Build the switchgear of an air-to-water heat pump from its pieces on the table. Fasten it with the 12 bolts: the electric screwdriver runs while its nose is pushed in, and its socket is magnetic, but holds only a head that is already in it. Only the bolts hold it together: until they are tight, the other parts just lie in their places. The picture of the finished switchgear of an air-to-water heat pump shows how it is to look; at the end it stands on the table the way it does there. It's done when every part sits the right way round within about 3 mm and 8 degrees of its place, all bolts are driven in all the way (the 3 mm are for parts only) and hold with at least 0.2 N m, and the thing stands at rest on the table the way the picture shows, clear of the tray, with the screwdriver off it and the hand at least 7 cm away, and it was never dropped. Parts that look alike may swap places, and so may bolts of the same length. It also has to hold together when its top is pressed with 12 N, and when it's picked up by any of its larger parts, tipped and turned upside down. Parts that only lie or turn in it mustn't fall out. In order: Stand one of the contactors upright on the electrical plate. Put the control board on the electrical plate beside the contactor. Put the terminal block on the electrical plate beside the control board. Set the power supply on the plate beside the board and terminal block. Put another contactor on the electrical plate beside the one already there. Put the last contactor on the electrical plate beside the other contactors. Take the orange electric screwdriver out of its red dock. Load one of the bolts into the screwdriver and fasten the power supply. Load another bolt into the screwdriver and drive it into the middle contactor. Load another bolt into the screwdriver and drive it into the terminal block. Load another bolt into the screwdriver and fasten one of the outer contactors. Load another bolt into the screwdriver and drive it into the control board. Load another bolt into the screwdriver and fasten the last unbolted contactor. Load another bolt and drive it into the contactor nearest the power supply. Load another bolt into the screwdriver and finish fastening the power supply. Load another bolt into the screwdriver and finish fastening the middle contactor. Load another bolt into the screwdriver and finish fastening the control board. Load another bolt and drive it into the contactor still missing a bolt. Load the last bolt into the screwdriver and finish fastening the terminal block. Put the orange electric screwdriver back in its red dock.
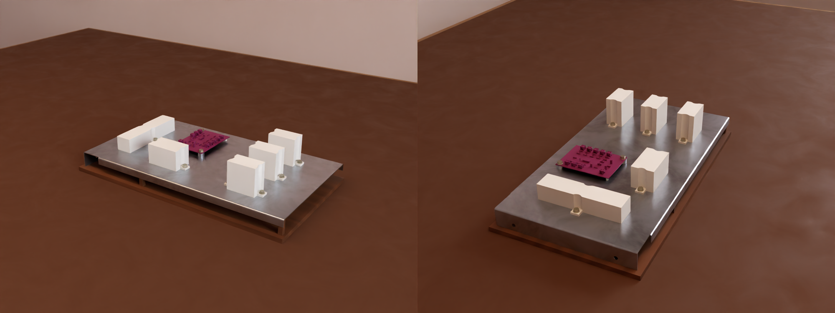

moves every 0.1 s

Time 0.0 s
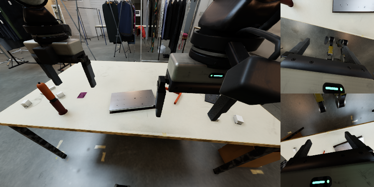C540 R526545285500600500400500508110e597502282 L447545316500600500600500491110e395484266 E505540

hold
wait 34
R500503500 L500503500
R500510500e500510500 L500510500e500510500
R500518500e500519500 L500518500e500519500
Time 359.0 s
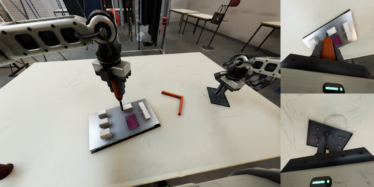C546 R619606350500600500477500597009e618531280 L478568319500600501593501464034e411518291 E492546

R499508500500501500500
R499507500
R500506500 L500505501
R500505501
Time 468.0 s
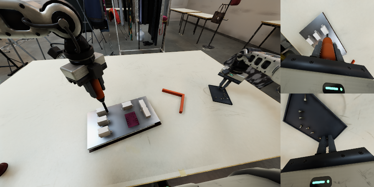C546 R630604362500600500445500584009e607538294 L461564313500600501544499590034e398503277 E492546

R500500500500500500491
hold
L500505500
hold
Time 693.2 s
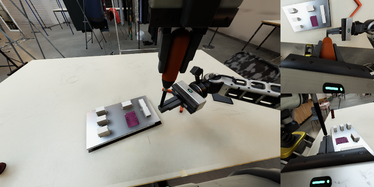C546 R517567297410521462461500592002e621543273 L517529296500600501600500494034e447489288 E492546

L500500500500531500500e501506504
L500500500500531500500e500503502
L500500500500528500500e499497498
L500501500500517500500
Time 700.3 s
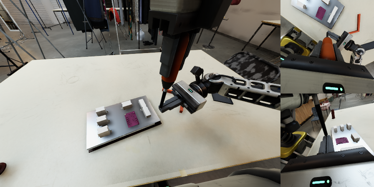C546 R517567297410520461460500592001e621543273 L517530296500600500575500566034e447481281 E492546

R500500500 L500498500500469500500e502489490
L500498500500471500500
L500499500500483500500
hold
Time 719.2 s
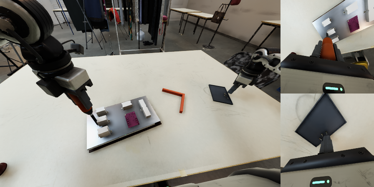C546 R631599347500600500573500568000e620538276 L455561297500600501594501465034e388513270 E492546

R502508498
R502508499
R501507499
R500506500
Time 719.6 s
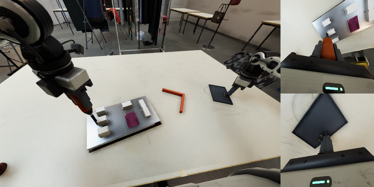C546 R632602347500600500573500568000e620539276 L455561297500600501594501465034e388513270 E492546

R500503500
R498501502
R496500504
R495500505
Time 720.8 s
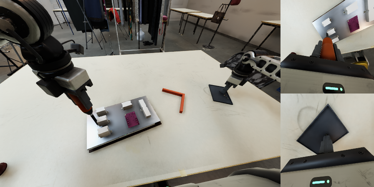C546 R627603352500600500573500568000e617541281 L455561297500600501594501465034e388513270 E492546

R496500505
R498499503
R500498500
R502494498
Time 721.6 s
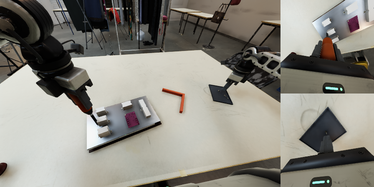C546 R626598353500600500573500568000e617539281 L455561297500600501594501465034e388513270 E492546

R499496500
R500499500
hold
hold
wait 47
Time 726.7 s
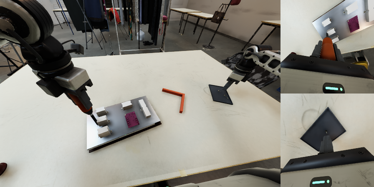C546 R626597353500600500573500568000e617539281 L455561297500600501594501465034e388513270 E492546

R500500500500500500514
R499501501500499500510
R498502501500498500500
R499502500500498500500
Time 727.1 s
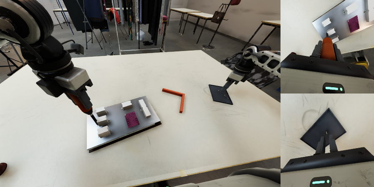C546 R626598353500600500572500569014e617539282 L455561297500600501594501465034e388513270 E492546

hold
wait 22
R500501500 L500500500
R500502500 L500502500
R500504501 L500504500
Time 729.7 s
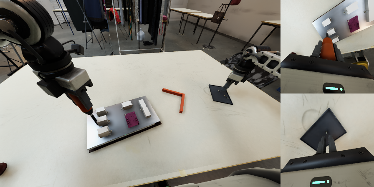C546 R626598353500600500572500570010e617539282 L455562297500600501594501465034e388513270 E492546

R499507501 L500505500
R499508501 L500507500
R500508500
R501507500
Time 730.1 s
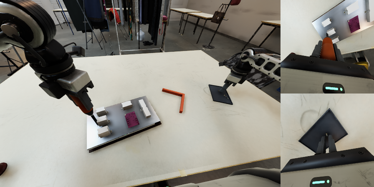C546 R625602354500600500572500570010e616541282 L455563297499600501594501465034e388513271 E492546

R501506500 L500504500
R500505500
R500504500 L500505500
R500503500
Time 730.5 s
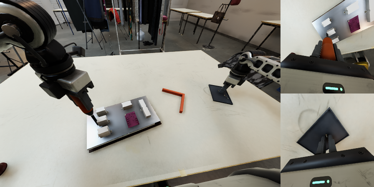C546 R626604354500600500572500570010e616541282 L455563297499600501594501465034e388514271 E492546

hold
L500505501
L500505500
R500501500500500500490 L500505500
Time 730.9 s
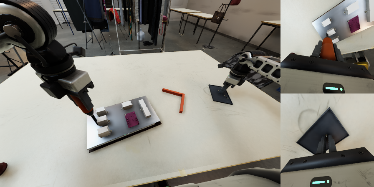C546 R626604354500600500572500570010e616541282 L455563297499600501594501465034e388514271 E492546

hold
hold
hold
hold
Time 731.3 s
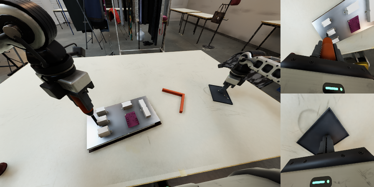C546 R626604354500600500572500570002e616541282 L455563297499600501594501465034e388514271 E492546

L500505501
hold
L499505500
hold
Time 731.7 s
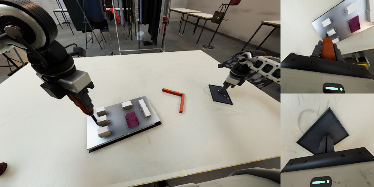C546 R626604354500600500572500570002e616541282 L455563297499600500594501465034e388514271 E492546

hold
hold
hold
hold
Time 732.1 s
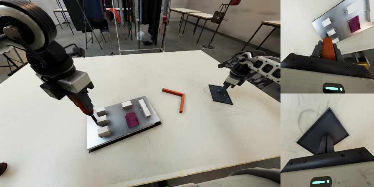C546 R626604354500600500572500570002e616541282 L454564297500600501594500465034e388514271 E492546

hold
hold
hold
hold
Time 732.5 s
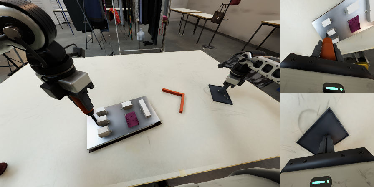C546 R626604354500600500572500570002e616541282 L454564297500600501594500466034e388514271 E492546

hold
hold
hold
hold
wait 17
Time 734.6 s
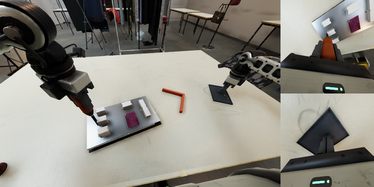C546 R626604354500600500572500570002e616541282 L454564297500600501594500465034e388514271 E492546

hold
hold
hold
hold
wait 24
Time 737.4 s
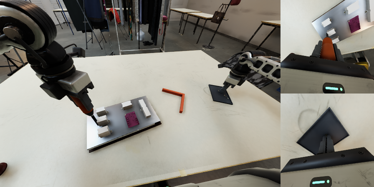C546 R626604354500600500572500570002e616541282 L454564297500600501594500465034e388514271 E492546

hold
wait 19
L500499500
R500496500 L501479501
R499490499e502493499 L502462501e506481498
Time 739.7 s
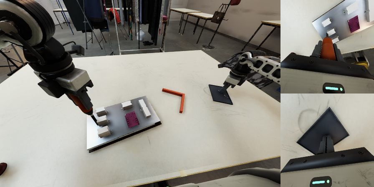C546 R626603353500600500572500570002e617541282 L455560297499600500594501465034e388512271 E492546

R498482498500499501500 L503465500
R493478496499497503500 L507479499
R483479492498494507500 L517484499
R472483486496490511500 L529481499
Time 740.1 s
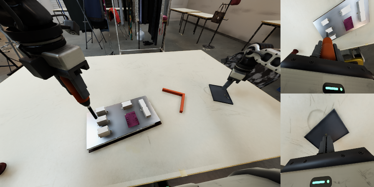C546 R622594351495600499568504573002e618537280 L459548297500600500594501465034e392506272 E492546

R461489479495486515500 L541479499e532478520
R453492475495484518500 L547480499
R451492473496484520500 L549481499
R450491474497484521500 L549481499e544480515
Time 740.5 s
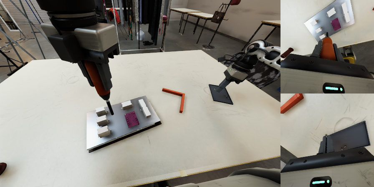C546 R603590341472595489547524585002e621537275 L478540297499600500594501465034e409497281 E492546

R449491474498484521500 L549480498
R450491474499484522500 L549480497
R451490474500485522500 L549481498
R452490473501486522500 L547483499e546486502
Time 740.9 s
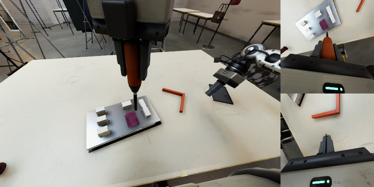C546 R582585330448583478516535592002e623537271 L499531296499600500594501465034e430489286 E492546

R452490473502487523500 L542487500
R452490474503488524500 L536491502
R452490475504489524500 L527498505
R452489474505490524500 L519503506
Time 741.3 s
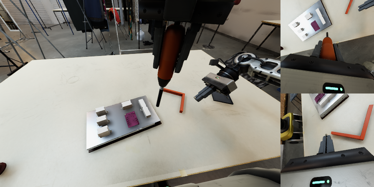C546 R561581318428562469487531594002e624538268 L515528296499600500594501465034e446486286 E492546

R451489474505491524500 L511505504
R452490475506492524500 L505503502
R452489476507493524500e498505504
R454488478506494523500 L500499500
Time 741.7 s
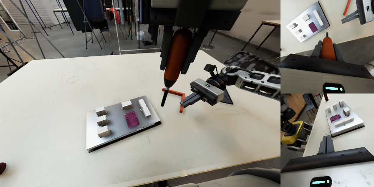C546 R540576307415537464466514593002e624539267 L519529298499600500594501465034e449487286 E492546

R460489480505496519500
R465491482504498514500
R471492487503499507500
R476493490501499503500
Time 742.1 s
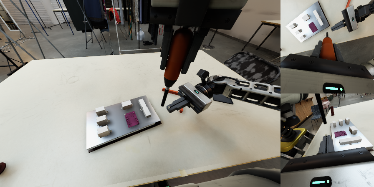C546 R524572299410521461460500592002e622543270 L519529298500600500594501465034e449487286 E492546

R482494493500500501500
R487496495
R493498497
R498500499
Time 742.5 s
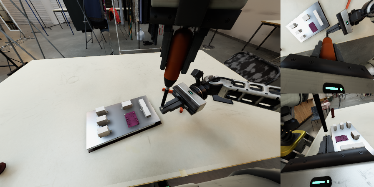C546 R518570297410521461460500592002e621544272 L519529298500600500594501465034e449487286 E492546

hold
hold
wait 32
R500498501
R500494503
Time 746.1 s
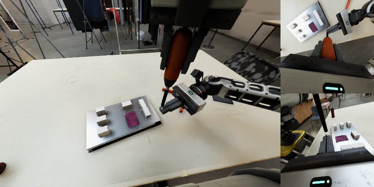C546 R518570297410521461460500592002e621544272 L519529298500600500594501465034e449487286 E492546

R500492503
R500493501
R500496500
hold
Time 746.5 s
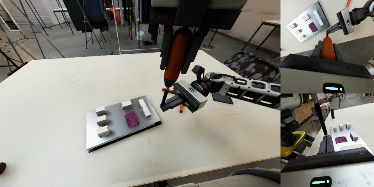C546 R518567298410521461460500592002e621544272 L519529298500600501594501465034e449487286 E492546

R499500500
R499500499
R499500499
R498499499
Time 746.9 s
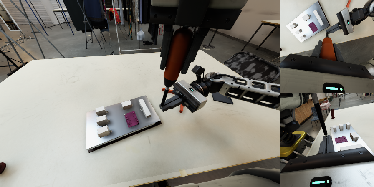C546 R518567298410521461461500592002e621544272 L519529298499600500594501465034e449487286 E492546

L501500500500493499500
R500499500 L501500500500480499500
R501499500 L501500500501472499500e498490494
R501499500 L501500500501469499500
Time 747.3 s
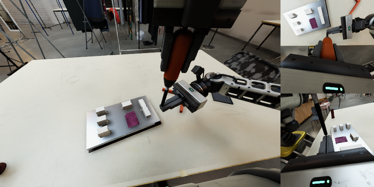C546 R518567298410521461460500592001e621544272 L519529297499600500600501496034e449485285 E492546

R501499500 L501500500500468499500
R502499501 L501500500500468499500
R501498501 L500500500501469500500
L500500499500469500500e500490491
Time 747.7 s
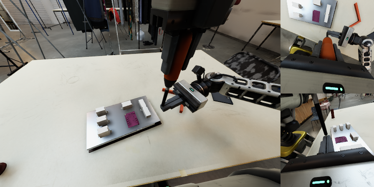C546 R519567298410521461460500592001e621544272 L519529298500600501591500542034e449482282 E492546

R499499499 L500501499500469500500
L500501499500469500500
R499499500 L500501500500469500500
L500501501500468500500
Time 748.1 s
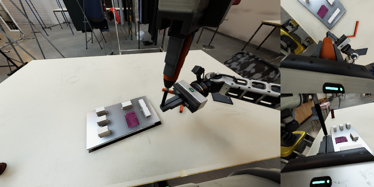C546 R518567298410521461460500592002e621544272 L519530298499600500561500579034e449478279 E492546

L500500500500468500500
R500500500 L501499500500469500500e501497496
L500499500500476500500
hold
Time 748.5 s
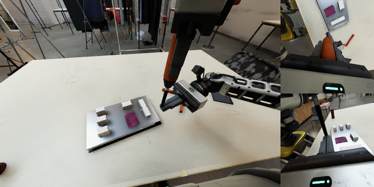C546 R518567298410521461460500592001e621544272 L519530298499600501526500597034e450476277 E492546

L500499500500497499500
hold
hold
hold
R500500500
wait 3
R500501500500500500515
R500501500500500500506
hold
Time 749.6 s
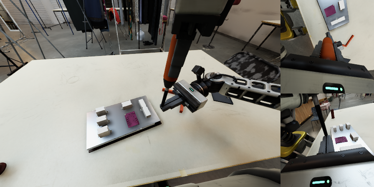C546 R518567298410520461460500592002e621544272 L519530298500600501525499597034e450476277 E492546

hold
hold
R500502499
R500504499
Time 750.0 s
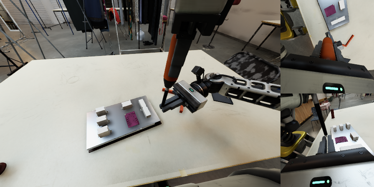C546 R518568298410520461460500592005e621544272 L519530298500600501525499597034e450476277 E492546

R500507500
R500508500
R499508500
R499506500
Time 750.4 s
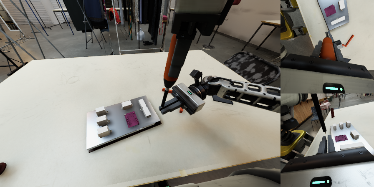C546 R518571298410520461460500592005e621545272 L519530298500600501525500597034e450476277 E492546

R500503500
hold
hold
hold
hold
